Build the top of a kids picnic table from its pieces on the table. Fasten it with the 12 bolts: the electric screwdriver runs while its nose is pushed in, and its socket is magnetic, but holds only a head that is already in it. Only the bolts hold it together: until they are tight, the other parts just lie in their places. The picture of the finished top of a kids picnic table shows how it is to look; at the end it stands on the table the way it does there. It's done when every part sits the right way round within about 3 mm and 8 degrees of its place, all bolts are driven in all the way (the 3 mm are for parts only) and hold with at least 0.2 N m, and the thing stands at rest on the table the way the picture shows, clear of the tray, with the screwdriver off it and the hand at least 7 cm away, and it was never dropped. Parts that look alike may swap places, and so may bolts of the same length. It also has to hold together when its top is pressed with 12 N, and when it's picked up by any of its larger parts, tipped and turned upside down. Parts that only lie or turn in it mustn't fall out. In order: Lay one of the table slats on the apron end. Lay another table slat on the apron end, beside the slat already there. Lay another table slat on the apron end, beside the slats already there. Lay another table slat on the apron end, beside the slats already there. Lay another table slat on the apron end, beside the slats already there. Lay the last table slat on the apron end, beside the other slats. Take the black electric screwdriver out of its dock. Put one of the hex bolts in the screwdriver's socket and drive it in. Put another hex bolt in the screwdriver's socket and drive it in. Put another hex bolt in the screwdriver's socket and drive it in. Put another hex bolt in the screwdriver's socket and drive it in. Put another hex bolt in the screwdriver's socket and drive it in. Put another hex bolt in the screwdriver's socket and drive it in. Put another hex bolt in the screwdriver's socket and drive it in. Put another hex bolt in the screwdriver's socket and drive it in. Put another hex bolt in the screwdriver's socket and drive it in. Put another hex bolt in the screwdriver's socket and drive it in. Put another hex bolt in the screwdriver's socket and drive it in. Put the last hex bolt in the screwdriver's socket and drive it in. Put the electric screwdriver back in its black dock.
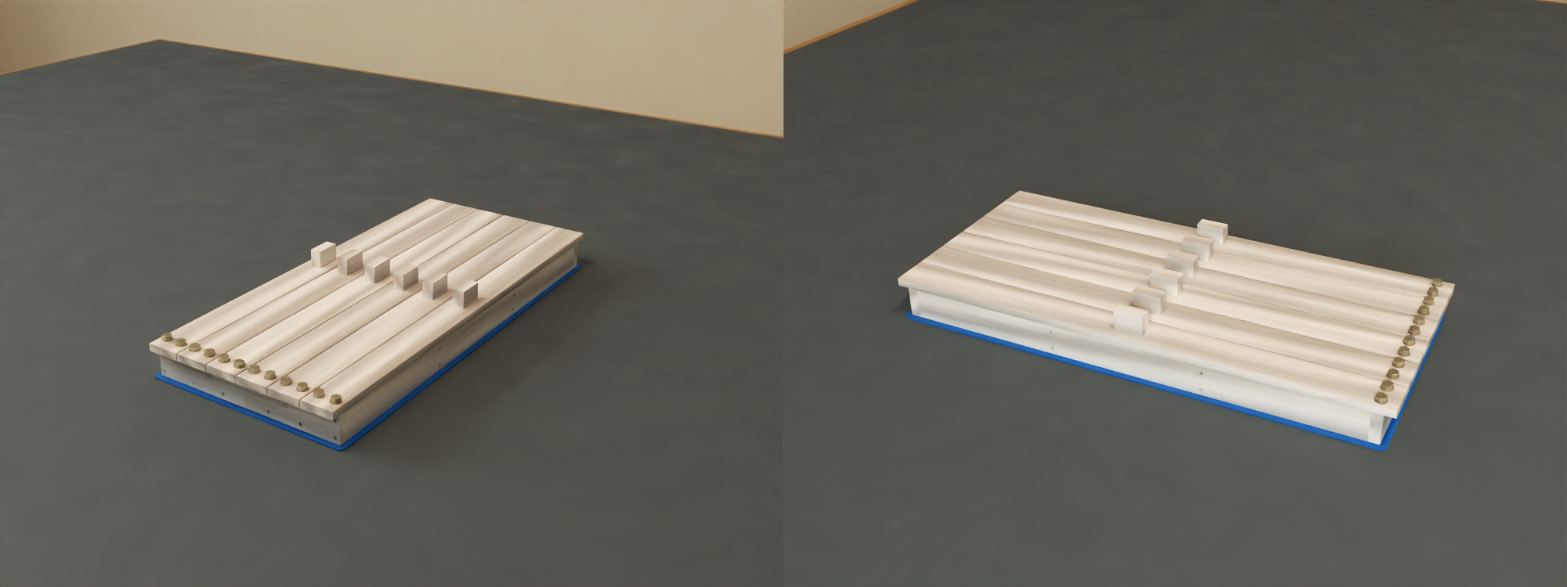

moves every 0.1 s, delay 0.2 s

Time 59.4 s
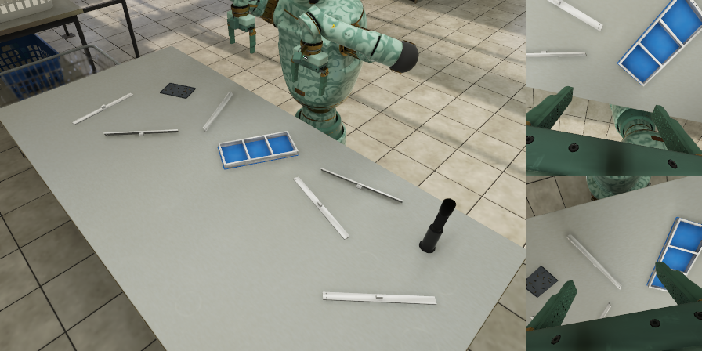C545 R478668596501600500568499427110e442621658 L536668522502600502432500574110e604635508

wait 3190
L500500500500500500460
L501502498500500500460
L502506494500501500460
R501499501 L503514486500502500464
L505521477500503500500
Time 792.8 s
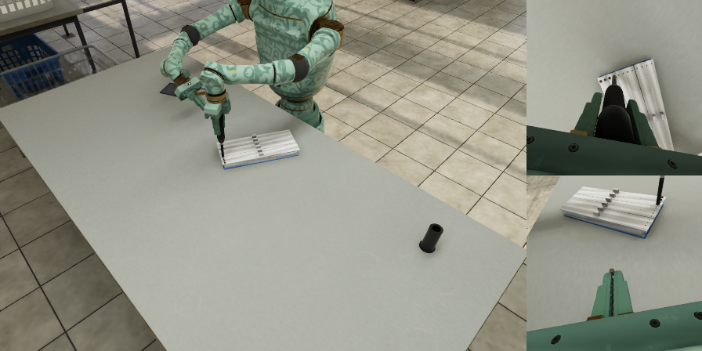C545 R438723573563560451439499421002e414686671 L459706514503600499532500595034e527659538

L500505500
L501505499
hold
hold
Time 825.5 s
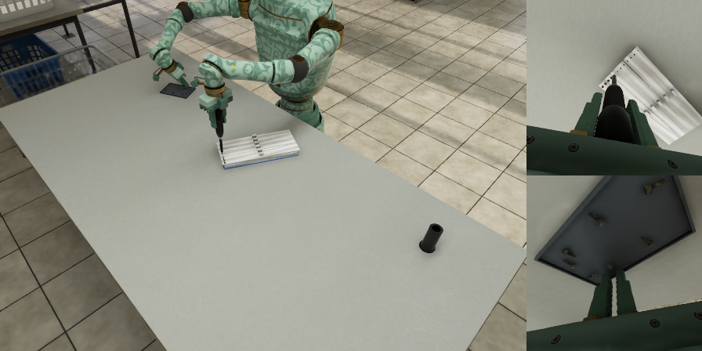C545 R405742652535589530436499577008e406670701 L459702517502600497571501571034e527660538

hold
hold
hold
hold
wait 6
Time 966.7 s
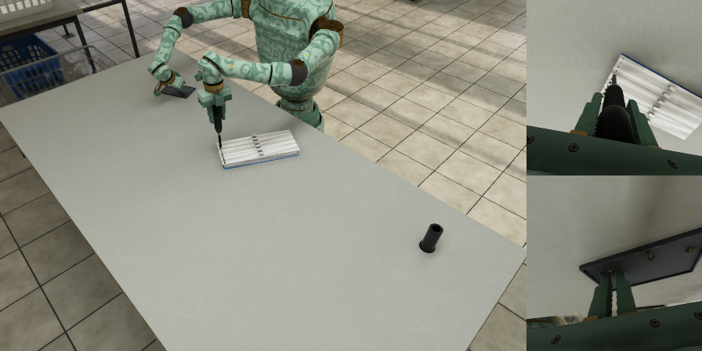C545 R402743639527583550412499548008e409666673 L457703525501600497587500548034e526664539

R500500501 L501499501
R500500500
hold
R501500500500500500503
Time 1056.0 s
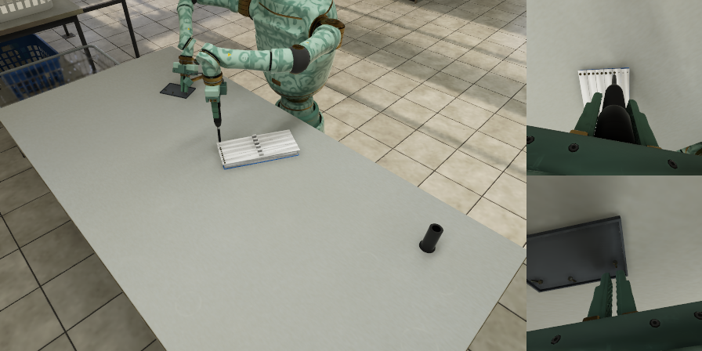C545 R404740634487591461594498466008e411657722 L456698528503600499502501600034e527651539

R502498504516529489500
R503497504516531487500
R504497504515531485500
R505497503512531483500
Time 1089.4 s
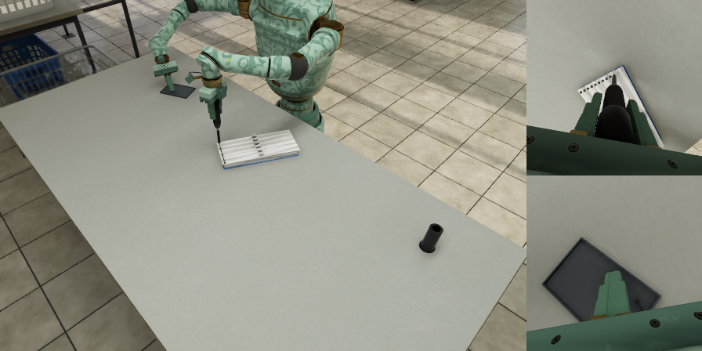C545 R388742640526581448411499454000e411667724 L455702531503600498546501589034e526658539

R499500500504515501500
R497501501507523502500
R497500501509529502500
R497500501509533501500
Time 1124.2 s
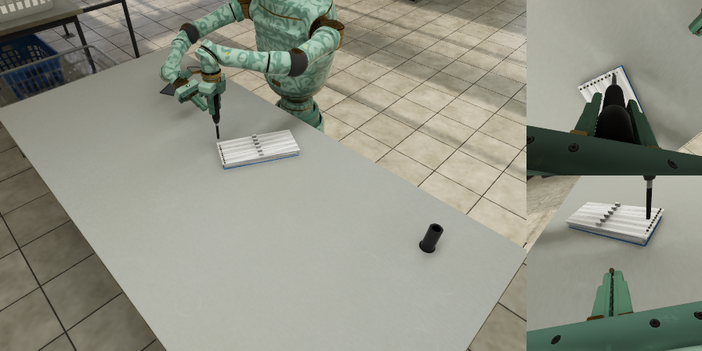C545 R438724572568549446439499421002e413684672 L454696533502600498542501591034e525653540

L485480540500504500500
L484481541500504500500
L484482544500504500500
L483482546500504500500
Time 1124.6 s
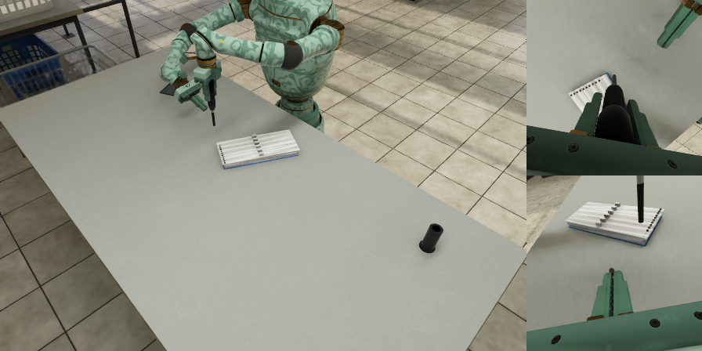C545 R438724572569549446439499421002e413684672 L448689548503600498546501589034e518647545

L484484542500504500500
L487488536500504500500
L491494526
L495498517
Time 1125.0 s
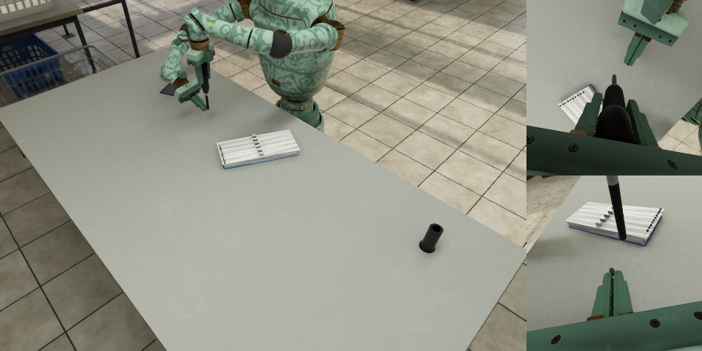C545 R438724572569549446439499421002e413684672 L442683564503600498551501586034e512643552

L498501509500501501500
L500502504
L501502501
hold
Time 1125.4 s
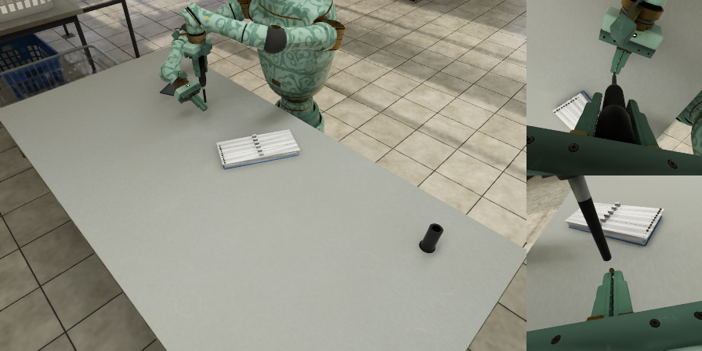C545 R438724572568549446439499421002e413684672 L439682573502600497553501585034e508642556

hold
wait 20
L501500500
L501502501
L500504501
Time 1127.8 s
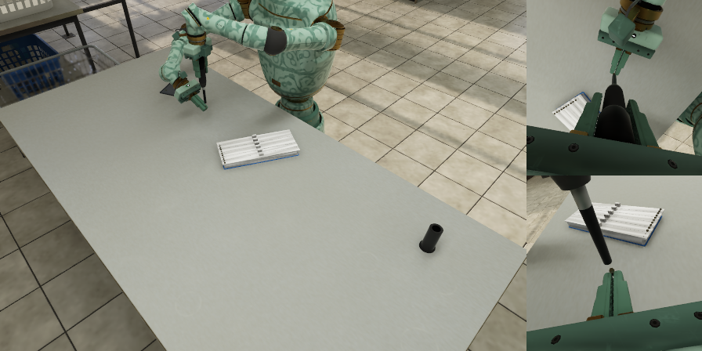C545 R438724572568549446439499421002e413684672 L439683573502600497553501585034e508642556

L500505501
L500504500
L500503500
L501502500
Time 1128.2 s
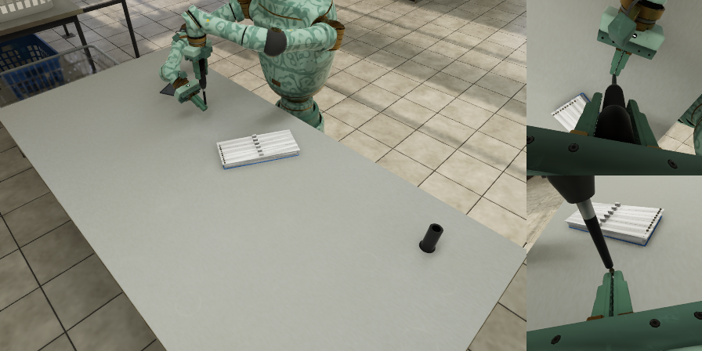C545 R438724572568549446439499421002e413684672 L439685573502600497553501585034e508644556

L501501501
L501500500
L501500500
L501500501
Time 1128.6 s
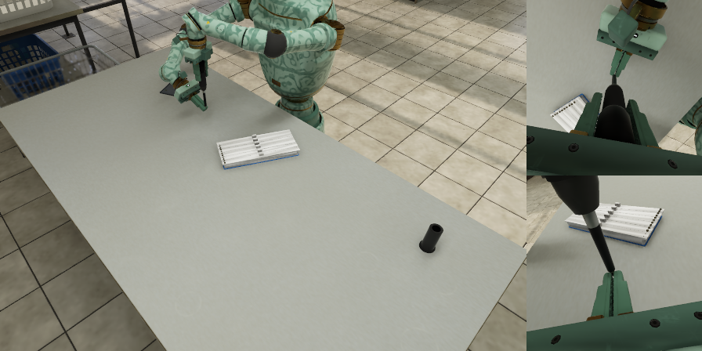C545 R438724572568549446439499421002e413684672 L439687573502600498553501585034e508645555

L501500501
L500500501
hold
hold
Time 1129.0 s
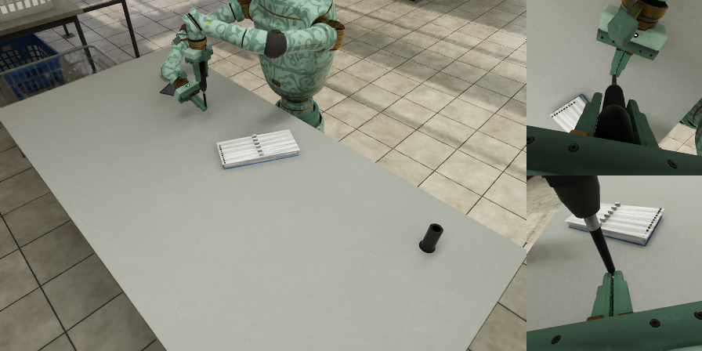C545 R438724572568549446439499421002e413684672 L439687573502600497553501585034e508645555

hold
hold
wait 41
R501499500500500500514
R501499500500500500507
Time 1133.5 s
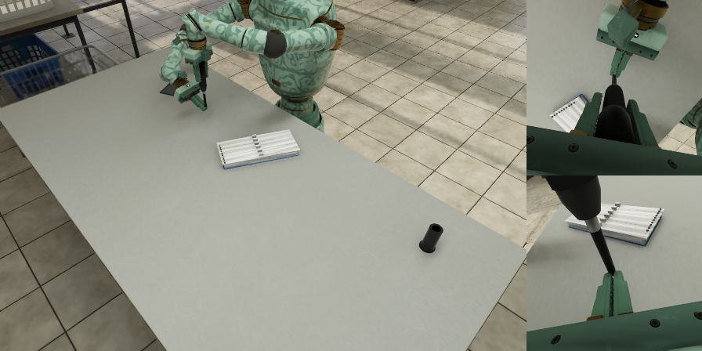C545 R438724572568549446439499421002e413684672 L439687573502600497553501585034e508645555

hold
hold
R499499502 L501498500
R497497503 L501496500
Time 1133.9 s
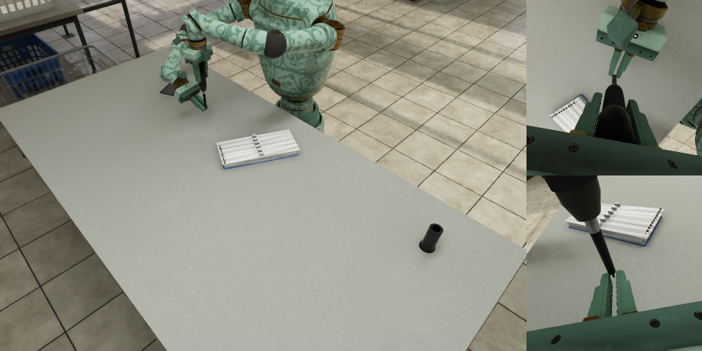C545 R438724572569549446439499421008e413684672 L439687573502600498553501585034e508645555

R493496508501500502500 L502495498
R487496514503500504500 L503494495
R480498521506500508492 L506496487
R474502529510500513500 L510499478
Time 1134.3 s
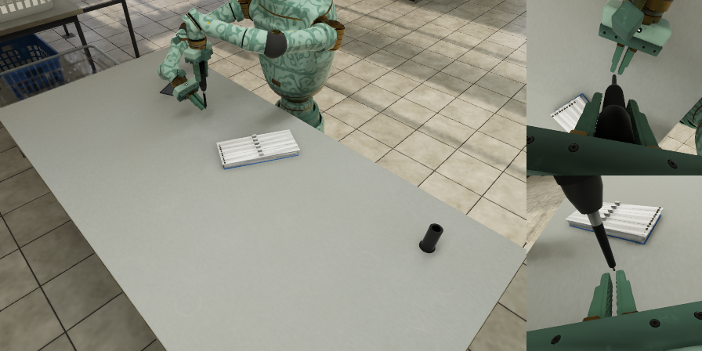C545 R436723575568551447439499421008e412683673 L439687572502600498553501585034e508645555

R470507536514501518500 L514504470
R468509540516501521500 L517508464
R466510543518501522500 L518510461
R466510544518501523500 L517510461
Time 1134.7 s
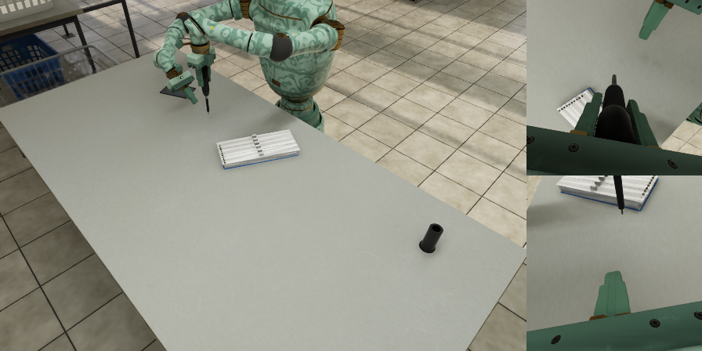C545 R424725588554572456438499422000e408675681 L443688562502600497553501585034e513646550

R465510544518501523500 L516511462
R465509545519501523500 L516511464
R465508545519501523500e499474506 L514512467
R464507545519501523500 L512513472
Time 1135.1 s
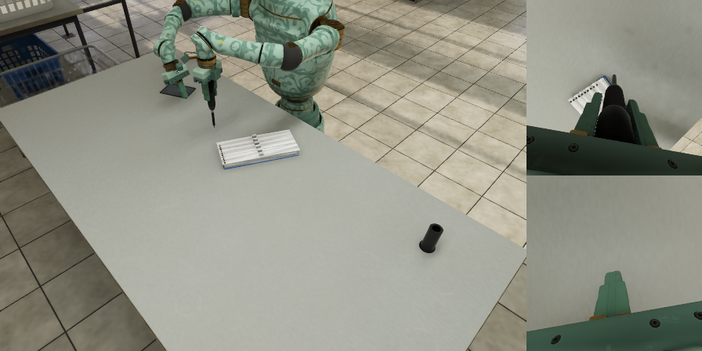C545 R408730609522595480437499423000e406661689 L451694543502600498553501585034e523652541

R464507545519501523500 L508514480
R464505545519501523500 L505512490
R464504544519501523500 L502509497
R464503543519501522500 L501505500
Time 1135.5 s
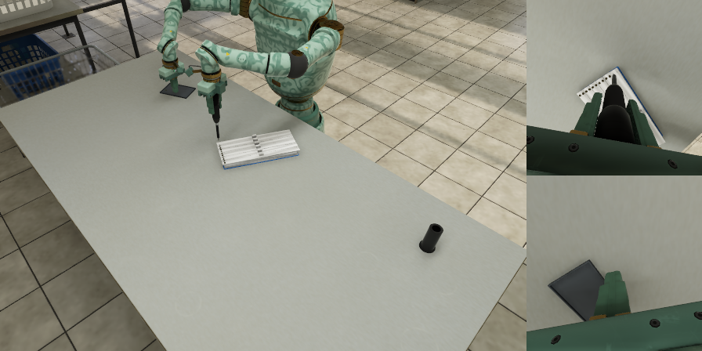C545 R394733625494600503436498423000e406654691 L454699534502600498553501585034e526656539

R468503539518501520500 L500502501
R474505532515501518500
R482508524511500513500
R489511515507500508500
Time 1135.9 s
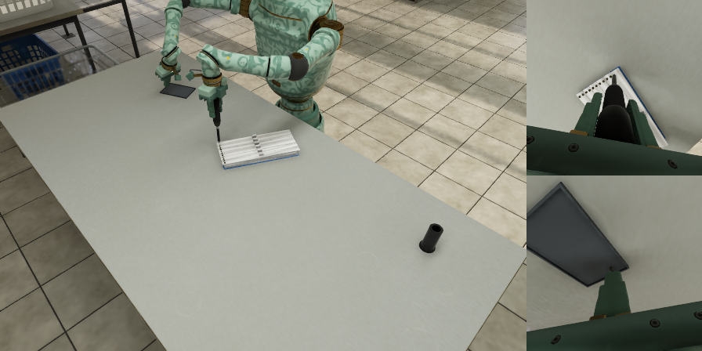C545 R380735643466590528435499424000e406650689 L455702534502600498553501585034e526658539

R495511508504500504500
R499508503
R500505501
R500505500
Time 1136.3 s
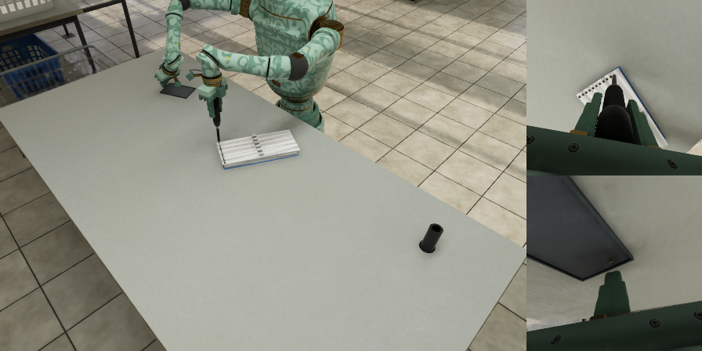C545 R376739648457583536435499424000e406651686 L455702534502600497553501585034e526658539

R501505500
R501503500
R501502500
hold
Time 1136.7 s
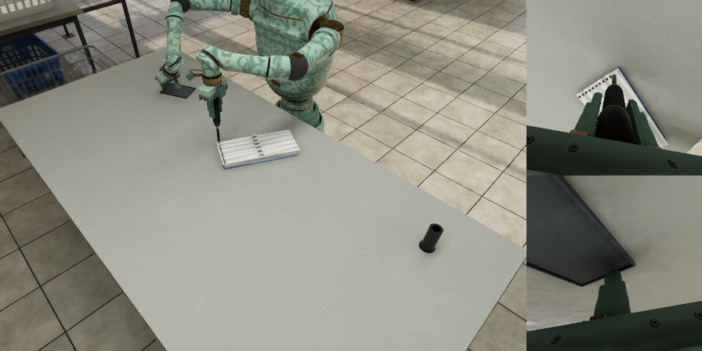C545 R376742648457583536435499424000e406653685 L455702534502600497553501585034e526658539

R501500500
R502499499
R503500498
R504500498
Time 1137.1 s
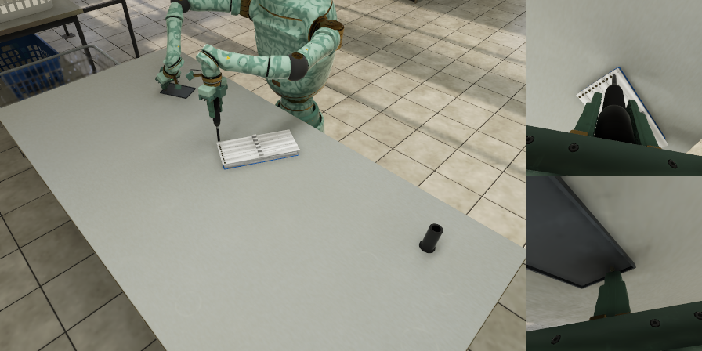C545 R376742648457583536435499424000e406653685 L455702534502600497553501585034e526658539

R504500499
R503500499
R503500498
R503500498
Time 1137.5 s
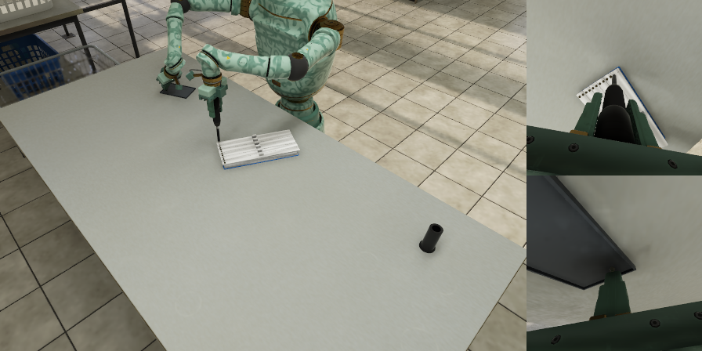C545 R377742647457583536435499424000e406653684 L455702534502600497553501585034e526658539

R504500498
R504500498
R503499498
R501498500
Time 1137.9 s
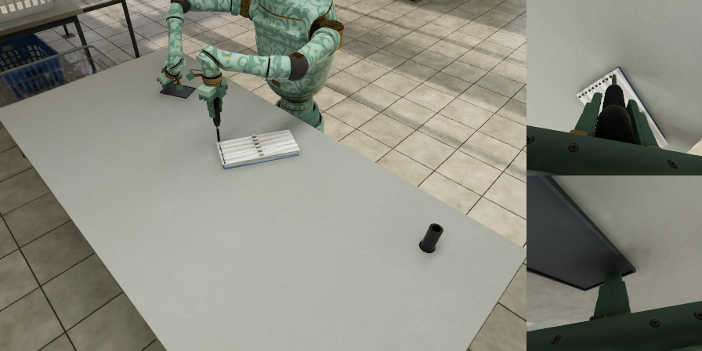C545 R378742646457583536435499424000e407653683 L455702534502600497553501585034e526658539

R500497500
R500495501
R500495500499500499514
R500497501498500498509
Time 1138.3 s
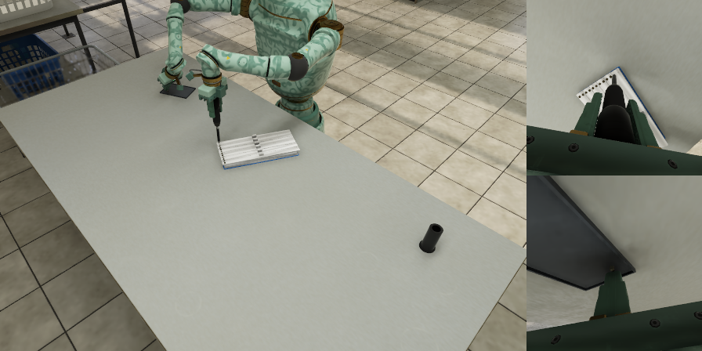C545 R379741646457583536435499424000e407653683 L455702534502600497553501585034e526658539

R500499501495500495500
R500500501492500492500
R499501501491500490500
R500502501491500490500
